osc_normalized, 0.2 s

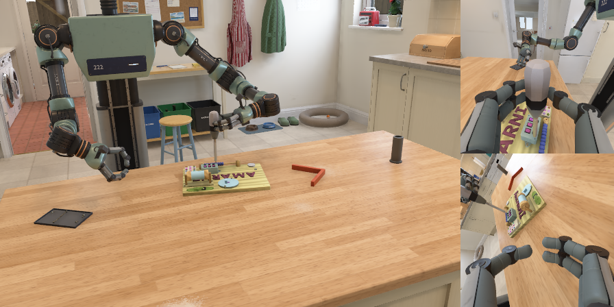R 500 -29 105, -1 82 -57, 65 -43 -63, 14, tips 0 -16 129, 12 15 131, -12 15 131. L 413 314 200, 1 -98 -21, -100 -1 -1, 27, tips 0 22 144, 12 -23 146, -12 -22 146. Base. Camera 1845 -94 617, -89 29 -34, 32 95 -4

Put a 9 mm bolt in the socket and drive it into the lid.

[0.000, 0.000, 0.000, 0.000, 0.000, 0.000, 0.78, 0.000, 0.000, 0.000, 0.000, 0.000, 0.000, 0.000, 0.000, 0.000, -0.005, 0.000, -0.010, 0.000, 0.000, 0.000, 0.80, 0.000, 0.000, 0.000, 0.000, 0.000, 0.000, 0.000, 0.000, 0.000, 0.000, 0.000, 0.000]
